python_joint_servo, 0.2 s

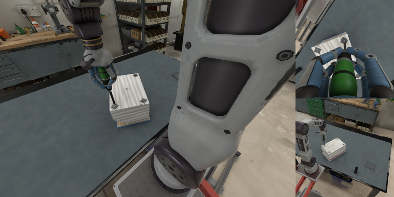R joints -6 0 120 0 62 -40, 678 40 297, -2 0 -100, 70 72 -1, 8, tips 19 -12 145, 18 12 145, -18 10 145, -18 -10 145. Torso joints 357. Base. Camera 291 138 570, 53 -45 -72, -65 -76 0
arm.servo_j([-0.101, 0.002, 2.089, 0.005, 1.078, -0.699])
arm.gripper.move(0.008)
arm.move_thumb(0.019, -0.012, 0.145)
arm.move_index(0.018, 0.012, 0.145)
arm.move_middle(-0.018, 0.010, 0.145)
arm.move_ring(-0.018, -0.010, 0.145)
torso.move(0.357)
base.move(0.000, 0.000, 0.000)

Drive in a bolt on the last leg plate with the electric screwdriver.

arm.servo_j([-0.101, 0.005, 2.095, 0.006, 1.071, -0.700])
arm.gripper.move(0.000)
arm.move_thumb(0.016, 0.015, 0.128)
arm.move_index(0.022, -0.029, 0.116)
arm.move_middle(-0.013, -0.027, 0.119)
arm.move_ring(-0.013, 0.027, 0.120)
